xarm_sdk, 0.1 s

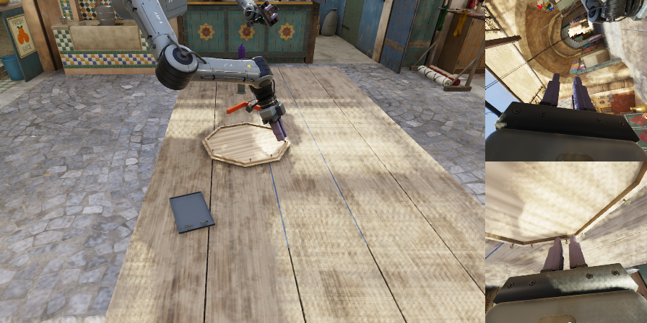R 516 -211 46, 43 -12 -89, 26 97 0, 16. L 426 166 411, 20 -96 21, 61 -5 -79, 27. Base. Camera 537 -1257 595, -13 83 -54, 99 16 1
right.set_servo_cartesian([516.2, -210.5, 45.7, -179.7, 26.6, 165.2])
right.set_gripper_position(146)
left.set_servo_cartesian([425.9, 165.8, 410.9, -75.2, 35.4, -159.6])
left.set_gripper_position(240)
base.move(0.0, 0.0, 0.0)

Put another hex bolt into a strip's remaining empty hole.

right.set_servo_cartesian([516.2, -211.2, 53.0, -179.5, 26.6, 165.3])
left.set_servo_cartesian([425.9, 165.8, 411.0, -75.2, 35.4, -159.6])
